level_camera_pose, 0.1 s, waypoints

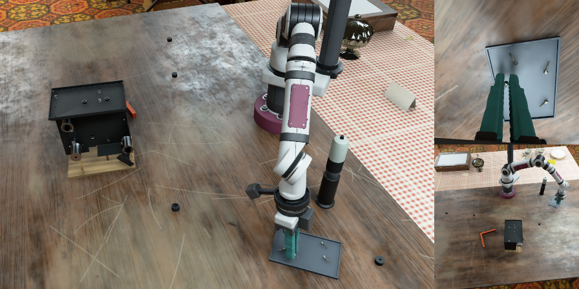R 169 767 528, 12 99 -7, 53 0 85, 6. Camera 795, 1 66 75, 100 -1 0
R542692382512599493553500585006

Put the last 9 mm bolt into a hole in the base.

R541687382510599494553500585000
